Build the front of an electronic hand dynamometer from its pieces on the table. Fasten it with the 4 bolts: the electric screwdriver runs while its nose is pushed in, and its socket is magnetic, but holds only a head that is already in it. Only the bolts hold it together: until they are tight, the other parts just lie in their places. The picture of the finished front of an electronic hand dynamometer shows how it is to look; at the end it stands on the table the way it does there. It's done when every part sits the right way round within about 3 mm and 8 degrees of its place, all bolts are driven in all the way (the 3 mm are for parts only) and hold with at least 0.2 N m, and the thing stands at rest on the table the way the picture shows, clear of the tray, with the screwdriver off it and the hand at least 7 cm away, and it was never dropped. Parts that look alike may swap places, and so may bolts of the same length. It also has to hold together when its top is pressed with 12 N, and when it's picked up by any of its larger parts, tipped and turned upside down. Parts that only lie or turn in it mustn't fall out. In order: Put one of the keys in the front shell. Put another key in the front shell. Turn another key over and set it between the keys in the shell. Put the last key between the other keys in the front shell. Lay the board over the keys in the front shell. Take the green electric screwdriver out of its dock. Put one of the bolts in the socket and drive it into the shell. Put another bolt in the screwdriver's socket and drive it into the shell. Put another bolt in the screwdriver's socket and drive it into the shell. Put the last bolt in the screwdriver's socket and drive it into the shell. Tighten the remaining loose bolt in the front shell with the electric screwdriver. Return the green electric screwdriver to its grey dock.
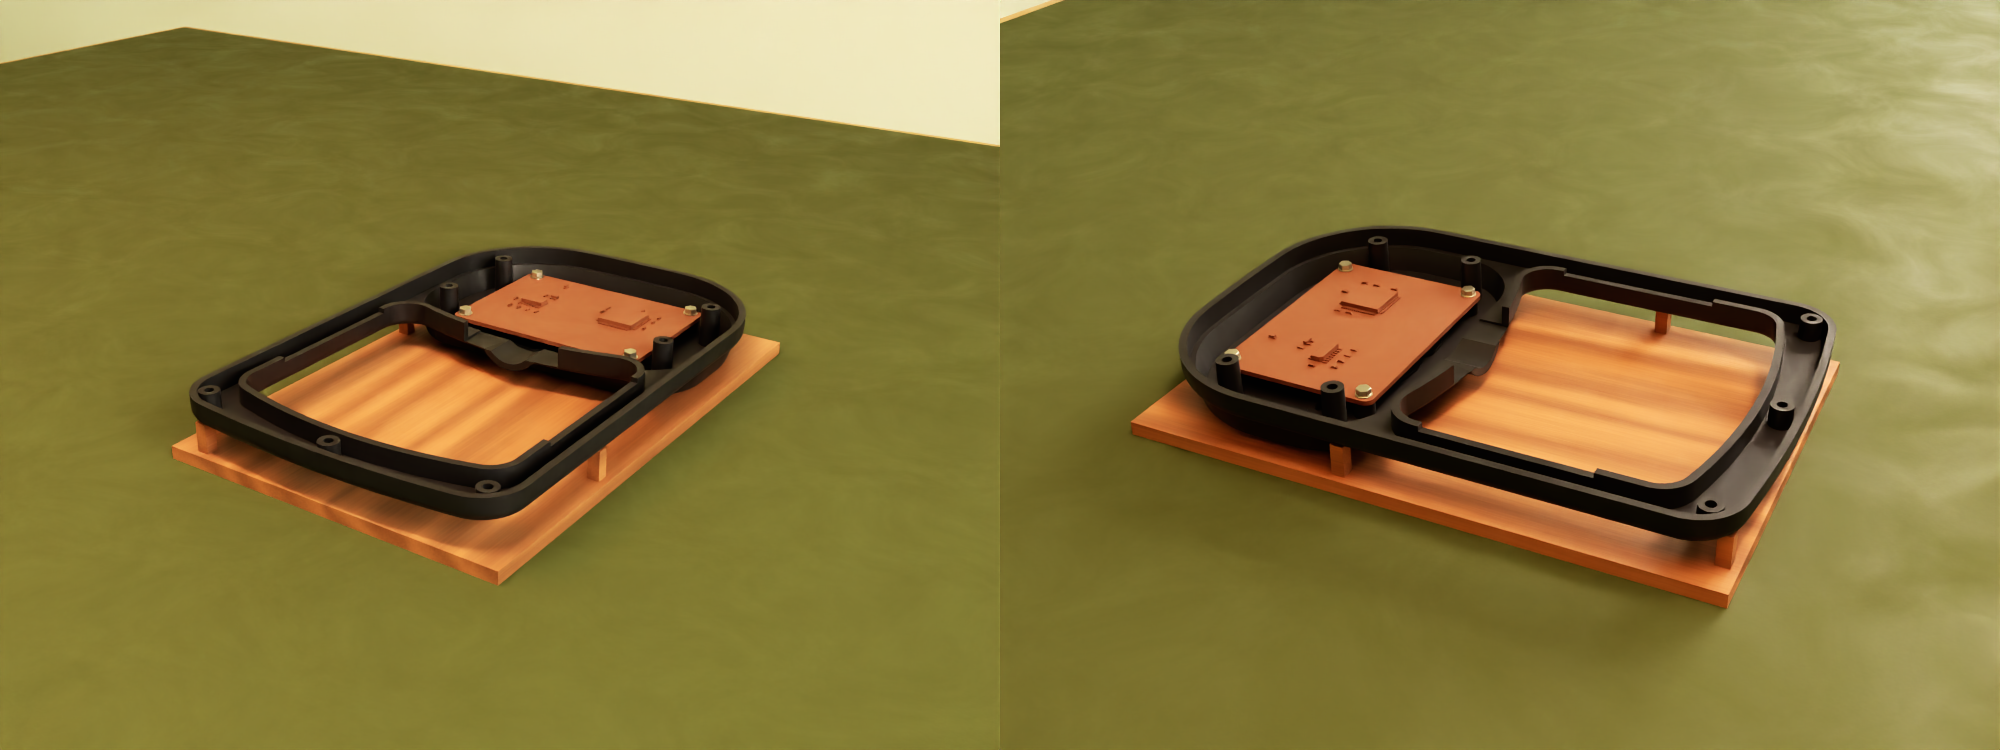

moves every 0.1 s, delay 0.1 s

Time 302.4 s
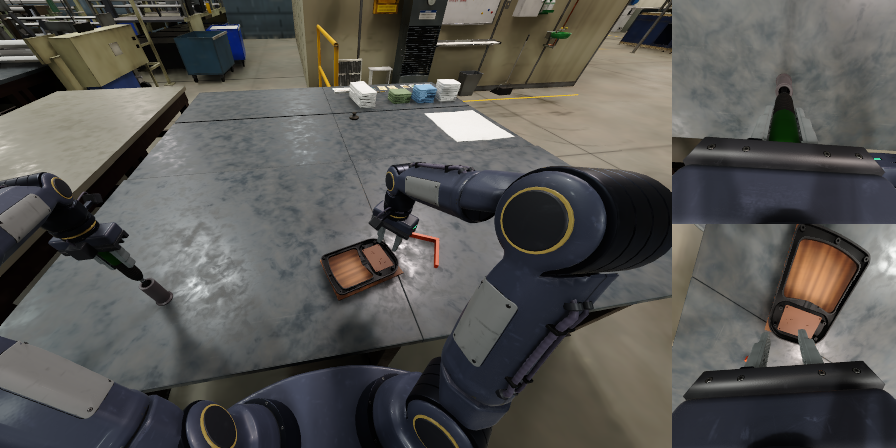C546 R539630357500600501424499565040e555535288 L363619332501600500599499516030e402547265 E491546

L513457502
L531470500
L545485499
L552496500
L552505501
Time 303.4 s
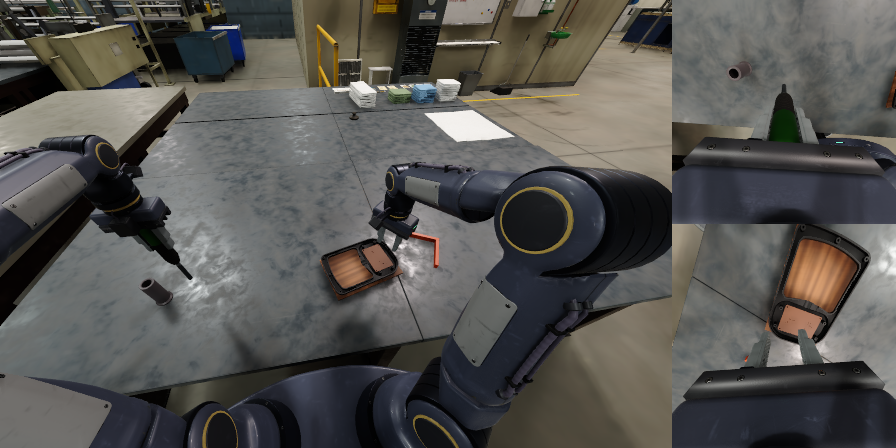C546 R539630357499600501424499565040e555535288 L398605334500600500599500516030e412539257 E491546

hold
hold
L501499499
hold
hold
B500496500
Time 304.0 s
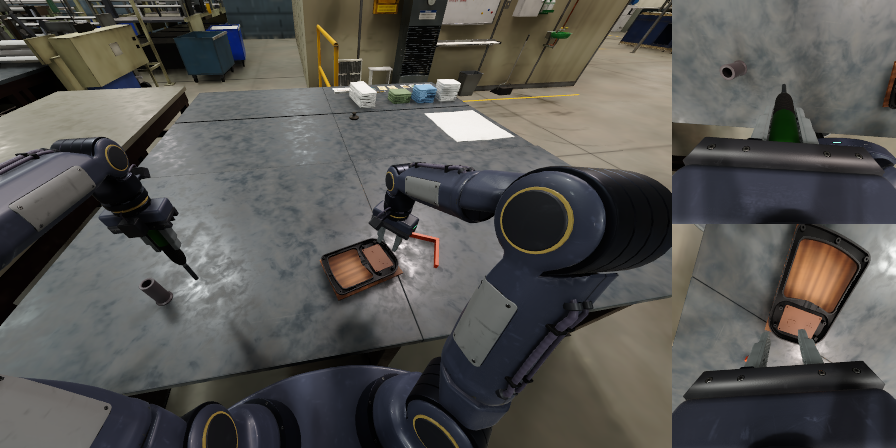C546 R539630357499600501424499565040e555535288 L400605335501600500599499516030e412539257 E491546

B499488500
B498478500
B497470500
B496461500
B496453500
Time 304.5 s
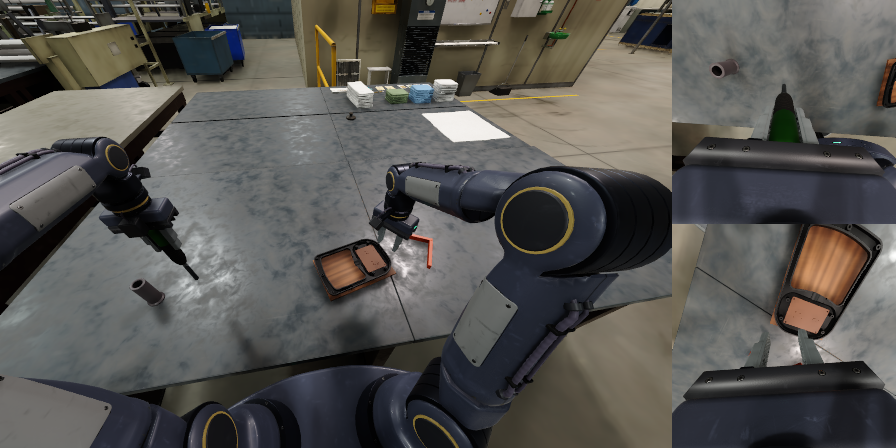C546 R539630357500600501424499565040e555535288 L401605335501600500599499516030e413539257 E491546

B495447500
B495442500
B494437500
B494432500
B494432500
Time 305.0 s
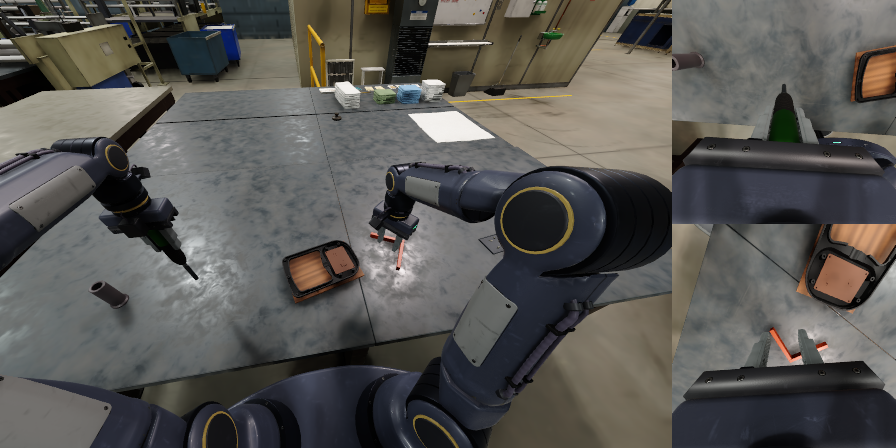C546 R539630357500600501424499565040e556535288 L401606335501600500599499516030e413539257 E491546

B494432500
B494431501
B494435500
B494437500
B495441500
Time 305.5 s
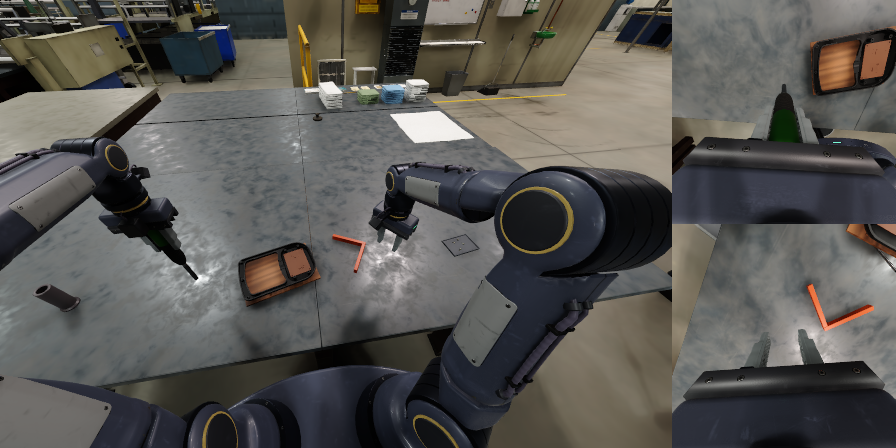C546 R538630357499600501424499565040e555535288 L400605335500600500599500516030e412539257 E491546

B495445500
B495453500
R499499499 B496460500
B497469500
B498478500
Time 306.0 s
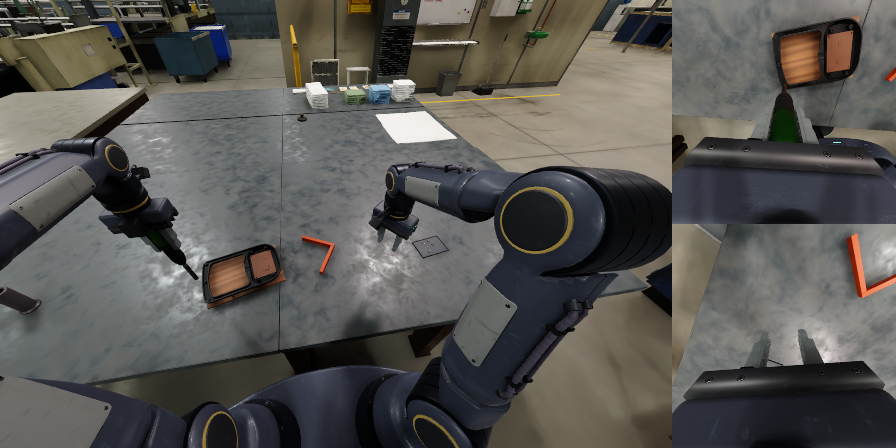C546 R538630357499600501424499565040e554535289 L400605335500600500599500516030e412539257 E491546

L498499499 B499486500
hold
hold
hold
hold
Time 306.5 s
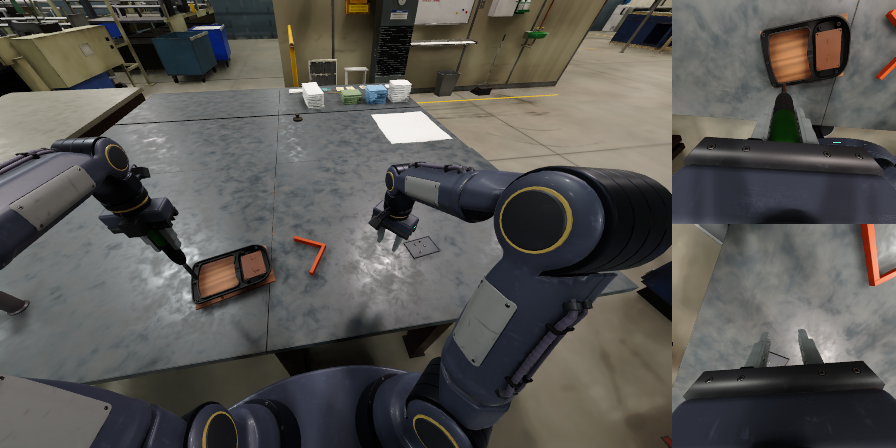C546 R538630357499600501424499565040e555535288 L400605335500600500599500516030e412539257 E491546

hold
hold
hold
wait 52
R505502503500497500500
R513507510500492500500
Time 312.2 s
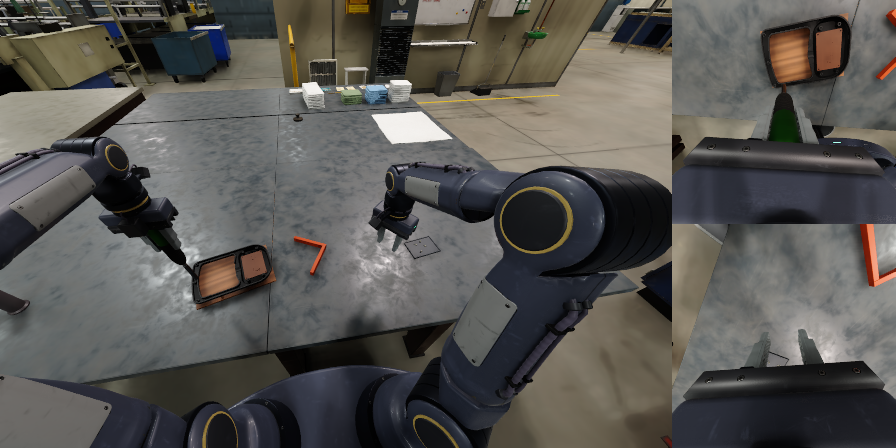C546 R539630357499600501424499565040e555535288 L400605335501600500599499516030e412539257 E491546

R523512518500487500490
R531517525500482500500
R536520530500478500480
R537520531500477500500
R539521531501476500482
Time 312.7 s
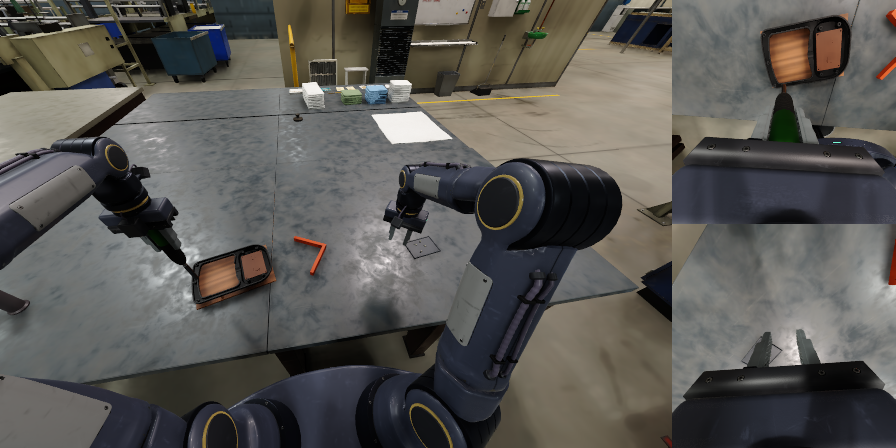C546 R551637368500600500409500542028e555539299 L400605335501600500599499516030e412539257 E491546

R539523530501476500500
R539524530501476500500
R537524530500477500500
R536523529500479500500
R530518525501485500500
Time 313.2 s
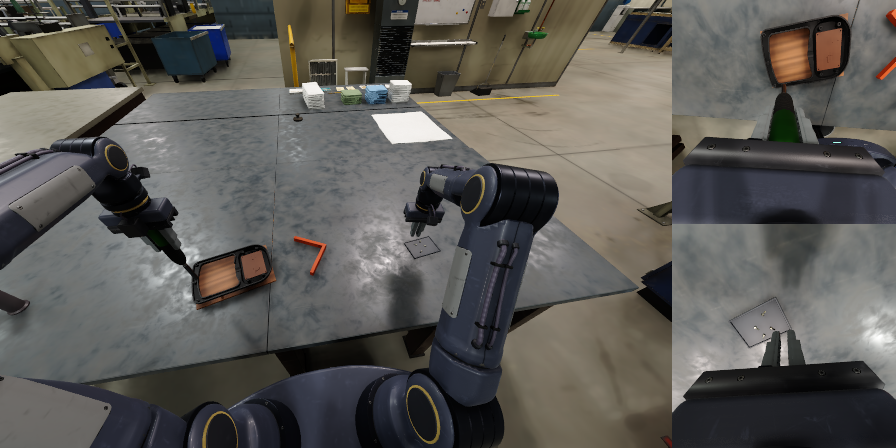C546 R572650385500600500400500499009e563553317 L400605335501600500599499516030e412539257 E491546

R521511517501491500500
R508504507
hold
R500499499
hold
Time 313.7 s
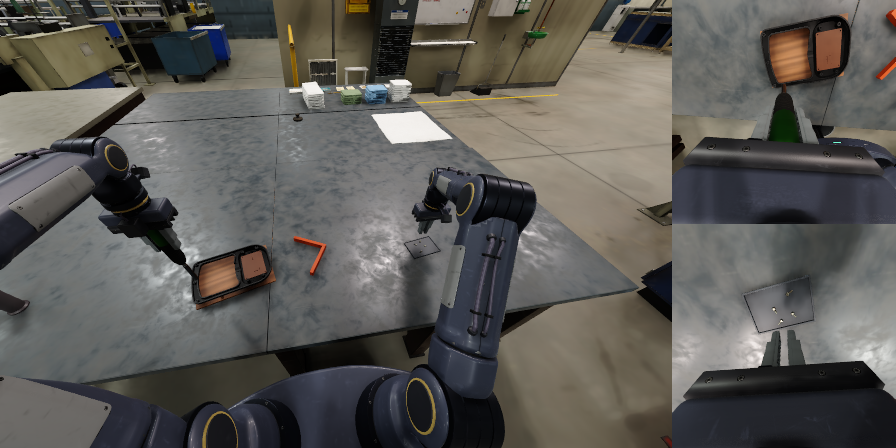C546 R581656393499600500401499484009e567561324 L400605334500600500599500516030e412539257 E491546

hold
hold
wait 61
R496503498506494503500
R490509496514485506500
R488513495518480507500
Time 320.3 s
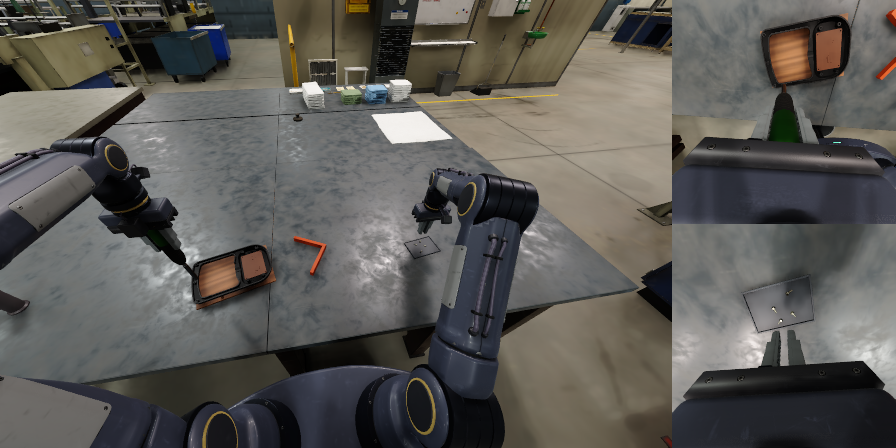C546 R580656392498600504402499480009e568560322 L400605334501600500599500516030e412539257 E491546

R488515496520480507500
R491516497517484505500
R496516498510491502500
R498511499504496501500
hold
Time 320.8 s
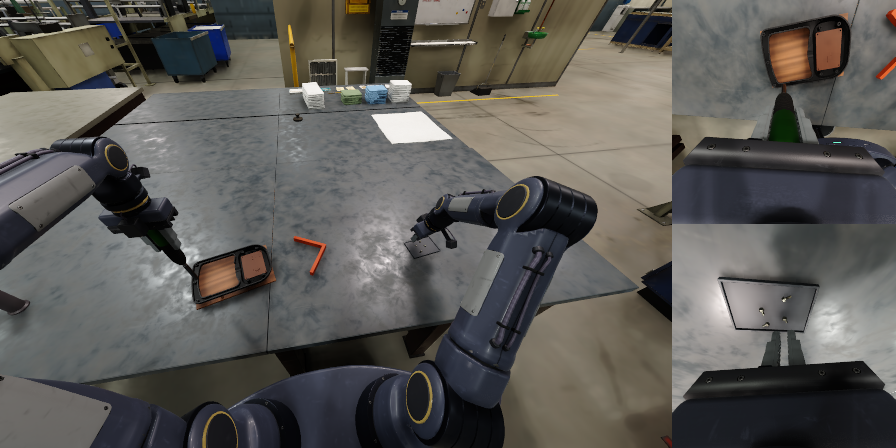C546 R575665391484594529412500452009e579558315 L400605335501600500599500516030e412539257 E491546

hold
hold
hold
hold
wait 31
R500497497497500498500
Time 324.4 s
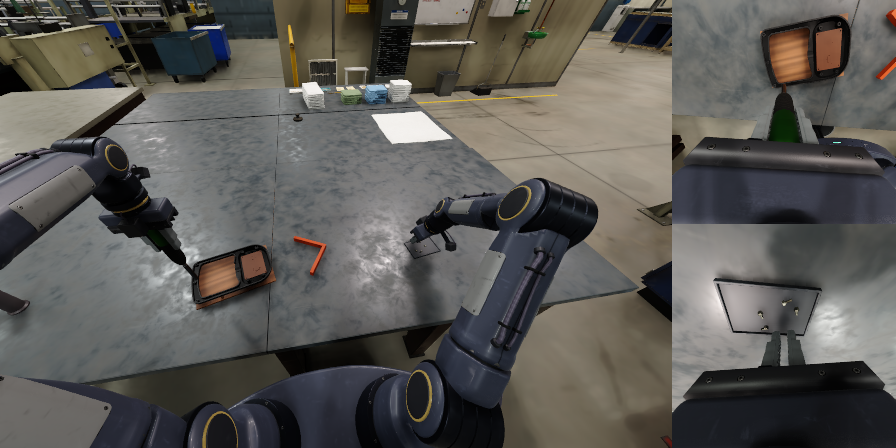C546 R575666391483594530413500451009e580558315 L400605335500600500599500516030e412539257 E491546

R499492492491501495500
R497492487485501492500
R497496482480502489500
R498503483482502490500
R499509490490501494500
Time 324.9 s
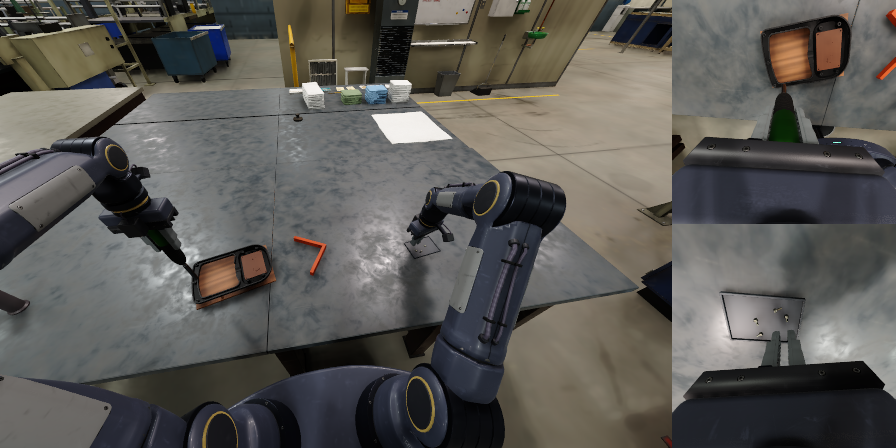C546 R574664385496600507412500453009e571557319 L400605335500600500599500516030e412539257 E491546

R500510495496500498500
hold
hold
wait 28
R500500499
R501501499
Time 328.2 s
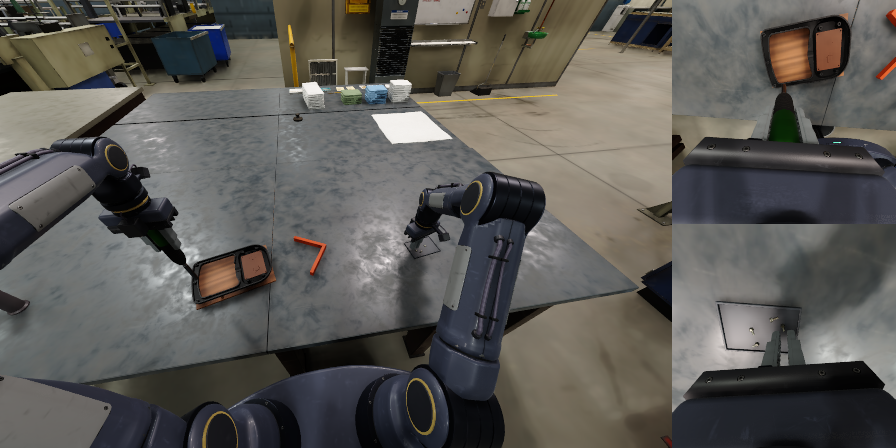C546 R574667384499600501412500453009e568559322 L400605334501600500599500516030e412539257 E491546

R501503499
R501504500
R500503500
R500502499
R500502498
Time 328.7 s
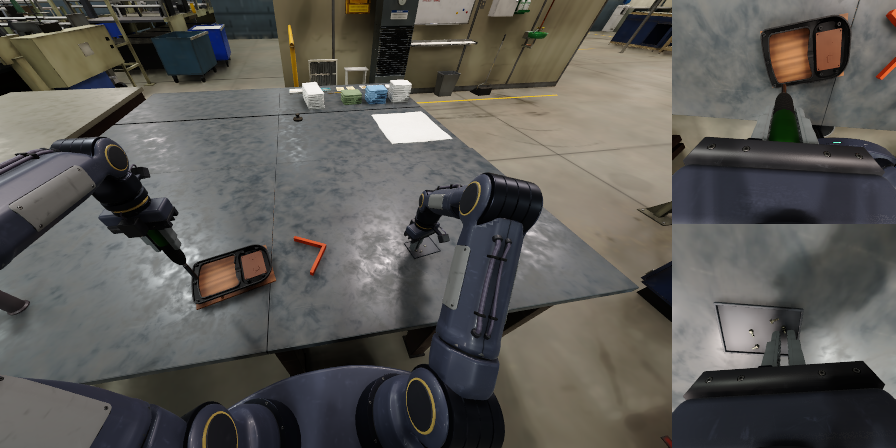C546 R574669384499600501412500453009e568560323 L400605334501600500599500516030e412539257 E491546

R501502498
R500499499
hold
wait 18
R501499499500500499491
hold
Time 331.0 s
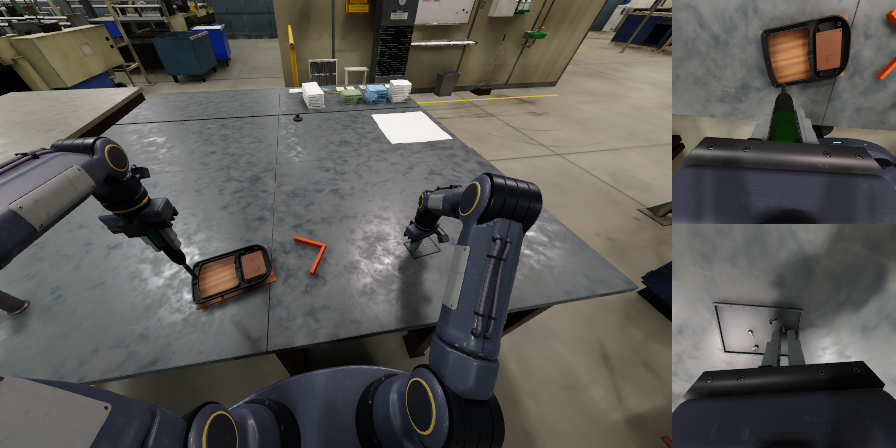C546 R574669384499600501412500453009e568560323 L400605334501600500599500516030e412539257 E491546

hold
R500500499
hold
hold
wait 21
R500496499500501501500
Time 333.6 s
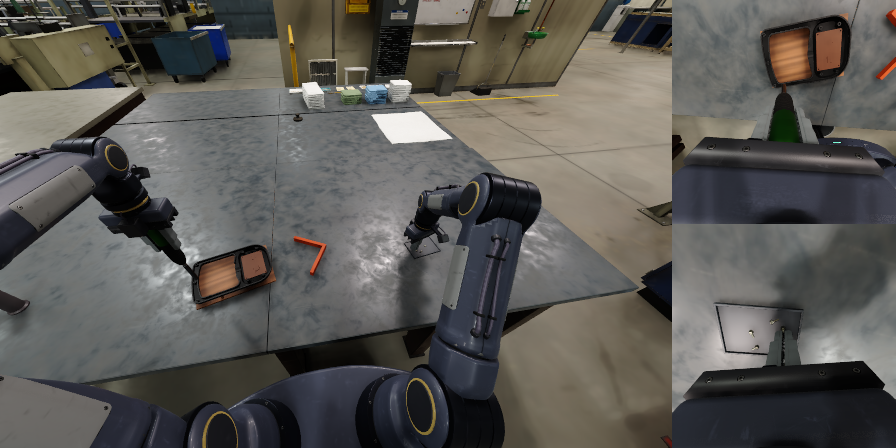C546 R574669384500600501412501453002e567560323 L400605335501600500599500516030e412539257 E491546

R498485498500503502500
R492474497499507505500
R479467495497515510500
R466468492495522515500
R457476490493523516500
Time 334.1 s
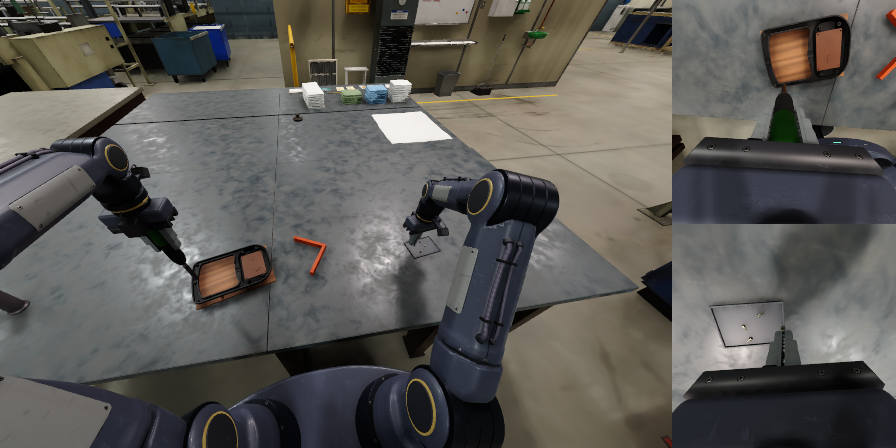C546 R568658382489599499406489469002e568556319 L400605334500600500599500516030e412539257 E491546

R451483488492524517500
R450488488491524516500
R448490487489523516500
R447492487487522516500
R449493487486522516500 L504497501500499500500
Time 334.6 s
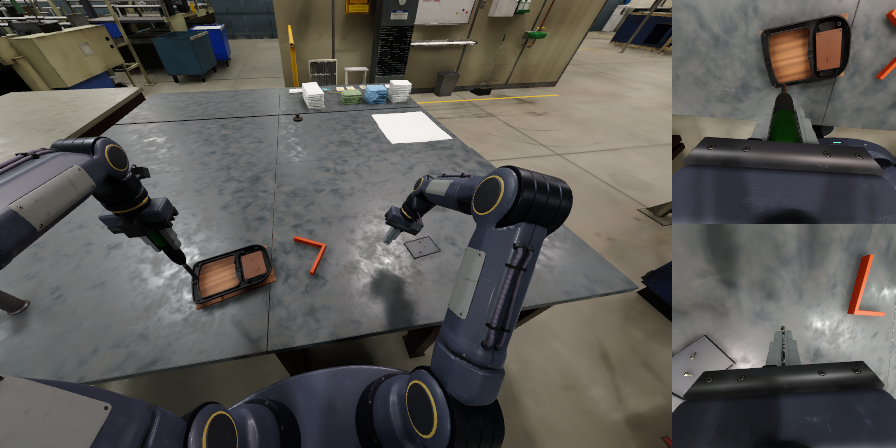C546 R541650376458591494410460515002e567552315 L400605335501600500599500516030e412539257 E491546

R448493487484522516500 L514495504500497500500
R447494487483521516500 L524492509500494500500
R448497487482519515500 L533489513500491500500
R448498488481518515500 L539487516500490500500
R449498488480517515500 L542485517500489500500
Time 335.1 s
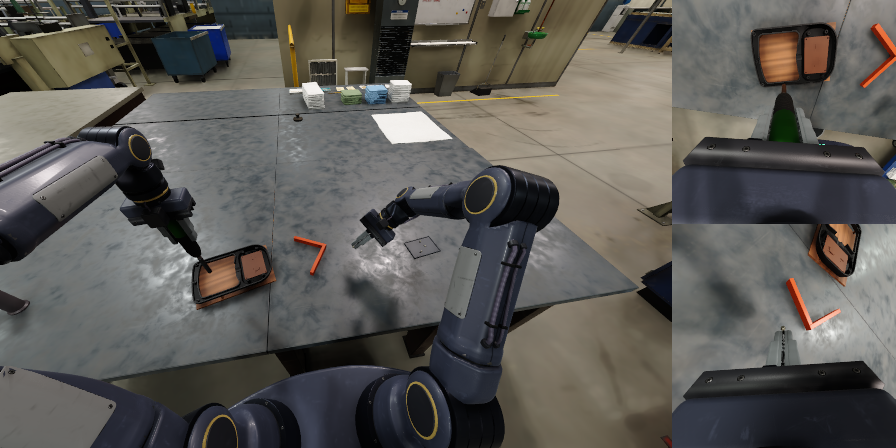C546 R512648369431572489439450561002e565553317 L412602339500600499596500527030e413539260 E491546

R450499488479516514500 L542485518501489500500
R450499487478514514500 L543487517501489500500
R450499487477513514500 L543490516500488500500
R450499487476512514500 L543491517500488500500
R451499487476510513500e487522519 L543494517500489499500
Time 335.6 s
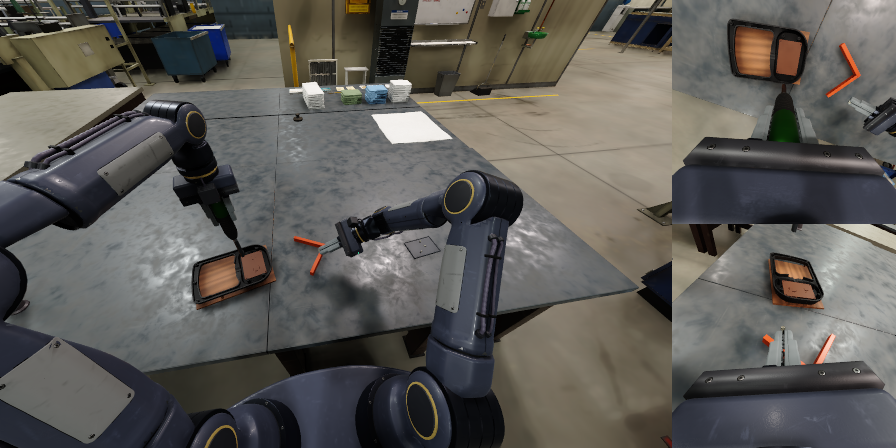C546 R484648363412545486471472591002e561560325 L435596349500600499588500547030e418540271 E491546

R451499487477508513500 L545498517501489499500
R455499488481506511500 L542506516501489500500
R466501492489504506500 L534515513500491500500
R476502494 L524521509500493500500
R489501497 L511520503
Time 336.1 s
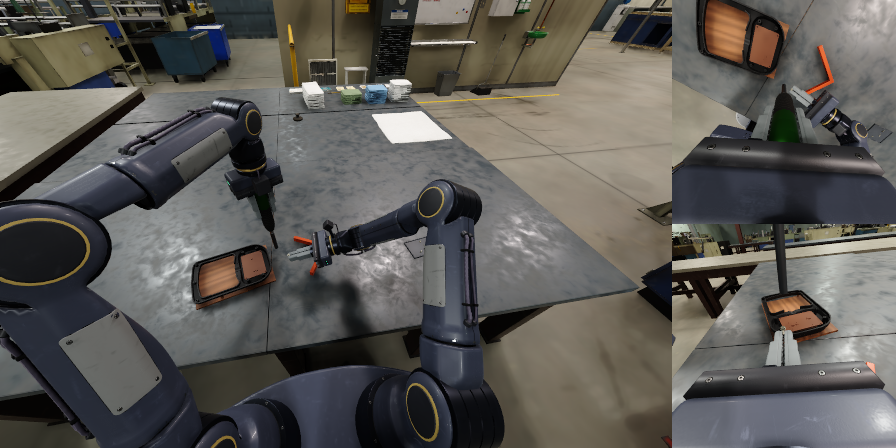C546 R461648357404524485485500599002e554571333 L456599358500600499578500563030e427543284 E491546

L503515499
L500506499
L500500499
hold
hold
hold
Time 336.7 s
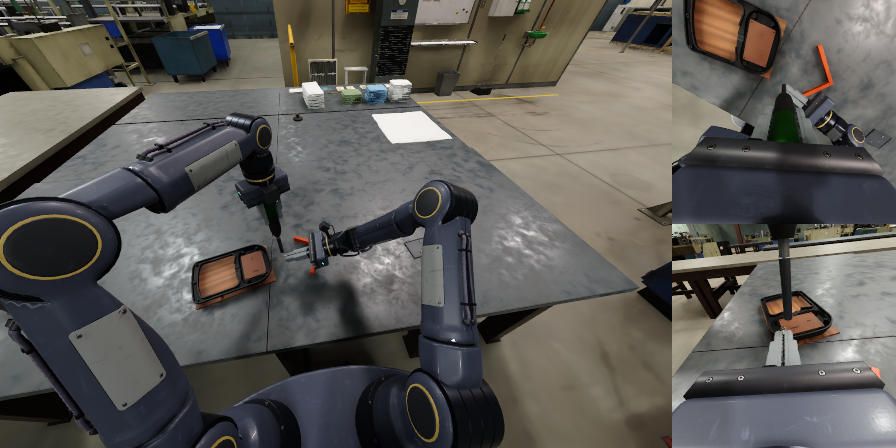C546 R460648357404524485485499599002e553572334 L458605359500600500577500564030e427543286 E491546

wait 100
R499499500
R497499501
R496498502
R496496503
R497495502
R498495500
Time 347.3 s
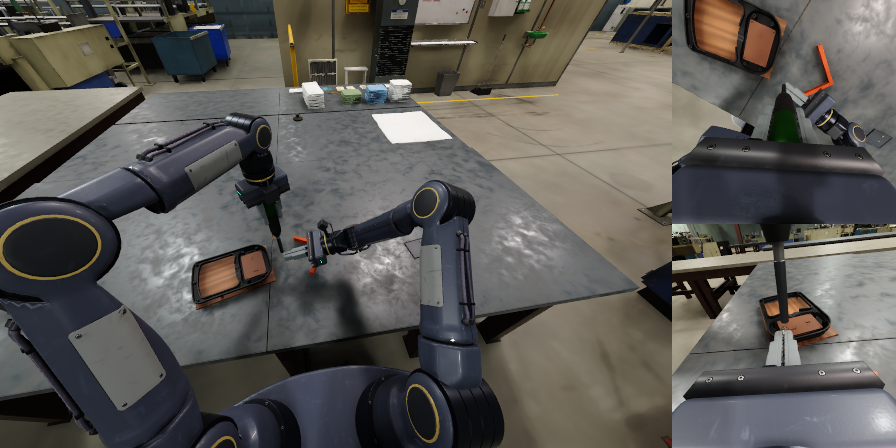C546 R458647358404524485485500599002e552572334 L458605359500600500577500564030e427543286 E491546

R500496500
R501497500
R501497500
R500497499
hold
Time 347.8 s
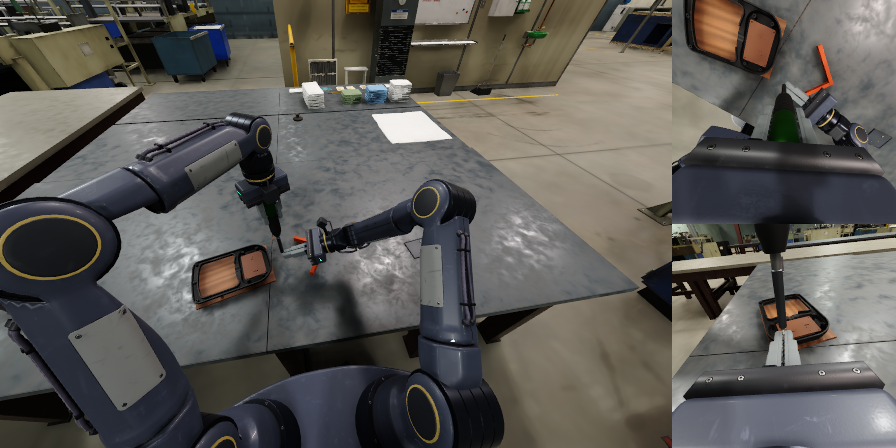C546 R458646359404524485485500599002e552571333 L458605359500600500577500564030e427543286 E491546

hold
R500498499
hold
hold
R500498499500500501500
hold
hold
hold
hold
hold
hold
R500498499
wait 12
L500500499500505500500
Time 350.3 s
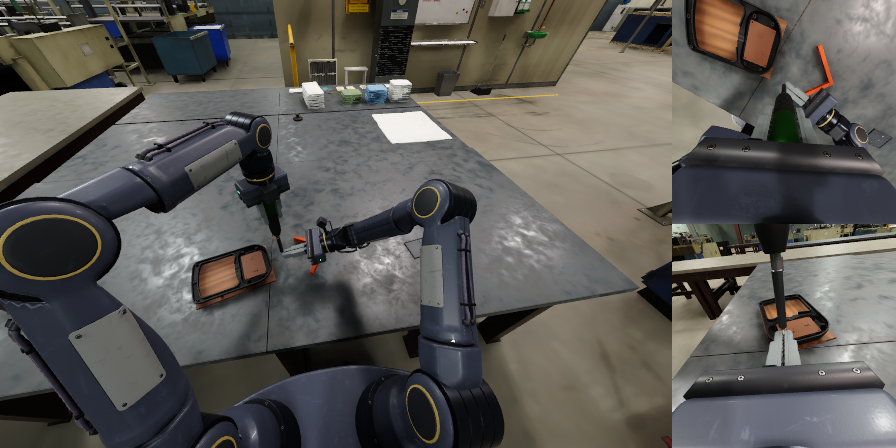C546 R458645359404524485485500599002e552571333 L458605359500600500577500564030e428543286 E491546

L500500499500513500500
L500500499500517500500
L500500499500518499500
L500500499500519500500
L500500499500519500500
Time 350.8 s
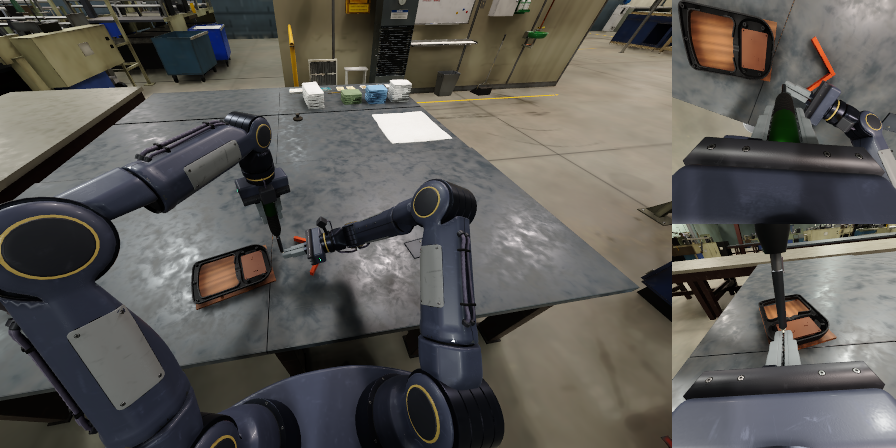C546 R458645359404524485485500599002e552571333 L457605359501600500589500545030e426544286 E491546

L500501499500518500500
L500500499500518500500e494504505
L500500499500519500500
L500500499500518500500
L501500498500518500500
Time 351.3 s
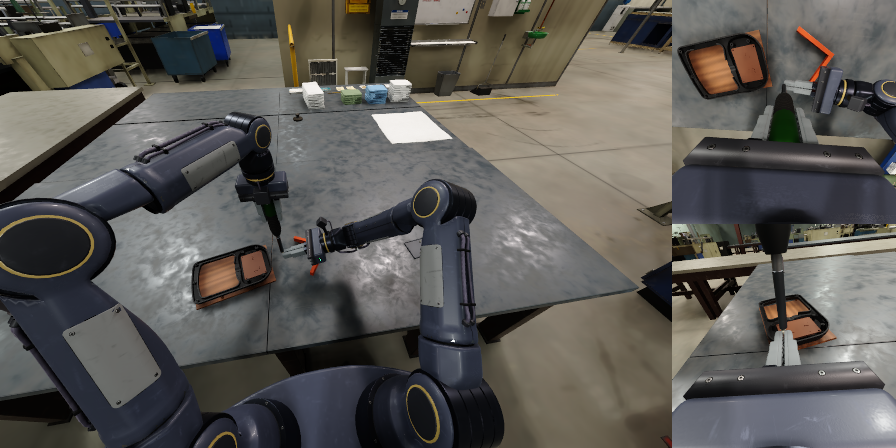C546 R458646358404524485485499599002e552571333 L458605359501600500599499511030e424545288 E491546

L501500498500518500500
L500500499500518500500
L500499499500518500500
L500498499500518500500
L500498499500519500500
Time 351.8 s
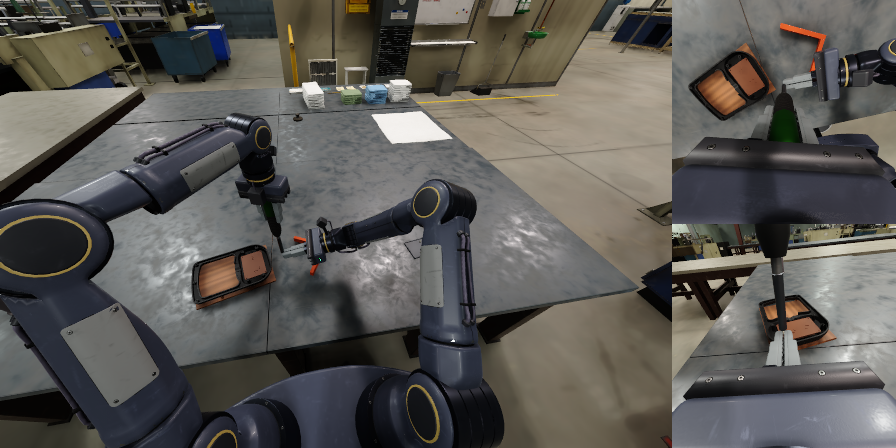C546 R458645359404524485485500599001e552571333 L458605359500600499597500477030e423546288 E491546

L500498499500518499500
L501499499500518499500
L501499498500518500500
L501498499500518500500
L500498499500513499500
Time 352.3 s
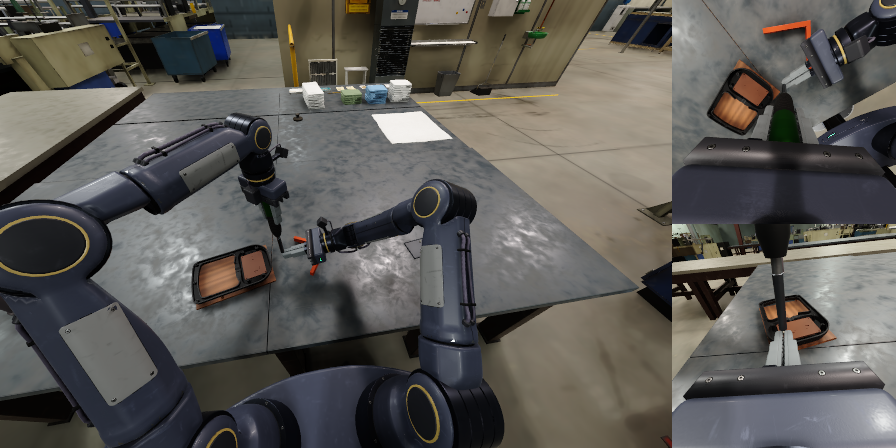C546 R458645358404524485485500599001e552571333 L458605359500600499584499445030e422547289 E491546

L500498499500505499500
hold
hold
hold
hold
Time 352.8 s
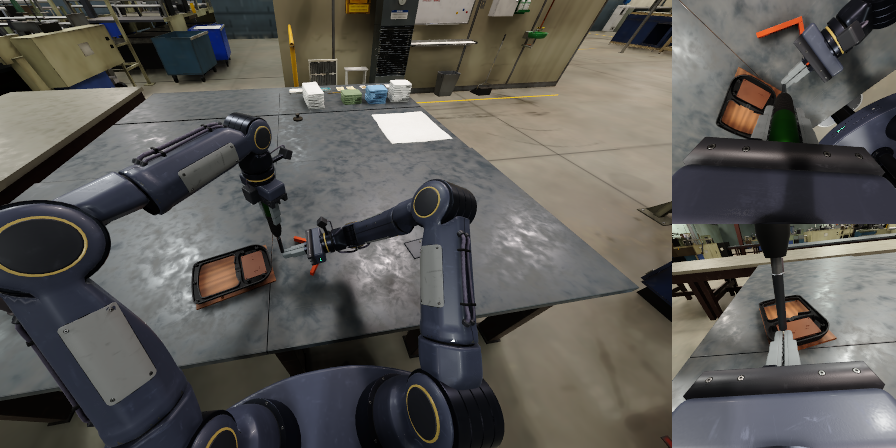C546 R458645359404524485485500599001e552571334 L458605359501600500577499436030e421547289 E491546

hold
hold
hold
hold
hold
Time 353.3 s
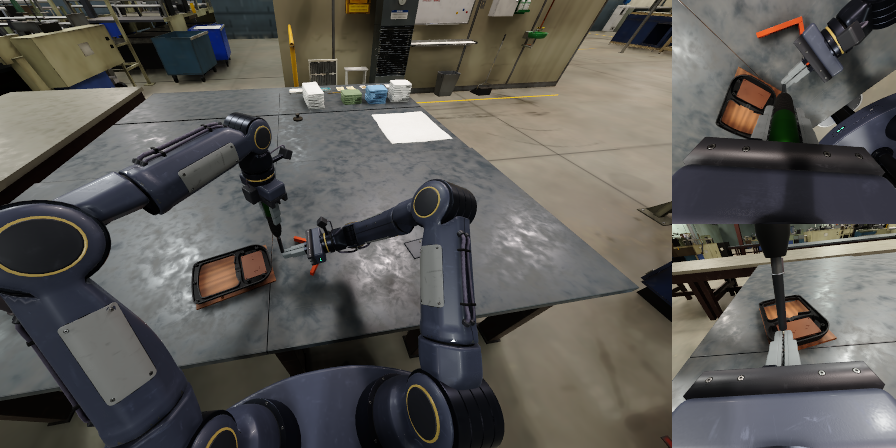C546 R458645359404524485485500599002e552571333 L458605359501600500577499436030e421547289 E491546

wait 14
R500500499500500500514
R500500499500500500511
hold
hold
hold
hold
L500499499
hold
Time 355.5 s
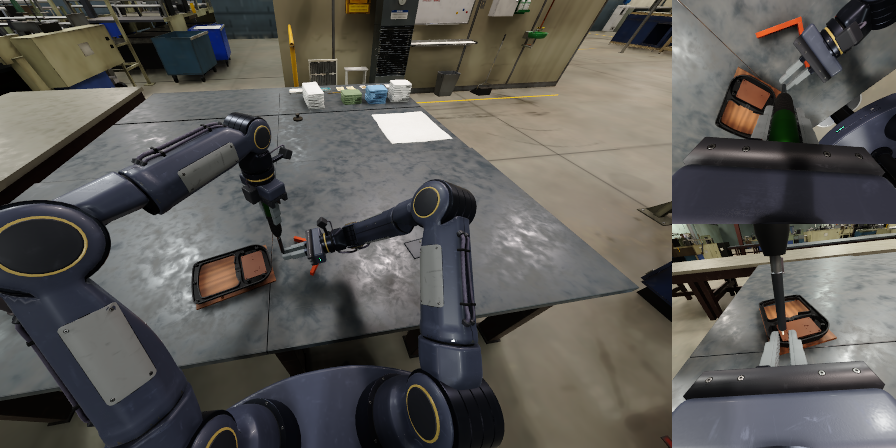C546 R458646358404524485485500599013e552571334 L458605359501600499577499436030e421548289 E491546

hold
hold
hold
hold
hold
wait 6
